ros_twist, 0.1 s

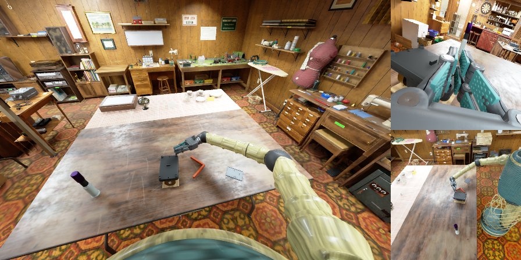R 735 84 929, -48 88 -2, 88 48 -1, 6. Camera 136 -6 1589, 77 -5 -63, -6 -100 0

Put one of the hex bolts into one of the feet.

twist: {linear: {x: 0.013, y: -0.022, z: -0.020}, angular: {x: 0.58, y: 0.33, z: 0.01}}
gripper: {position: 0.006}
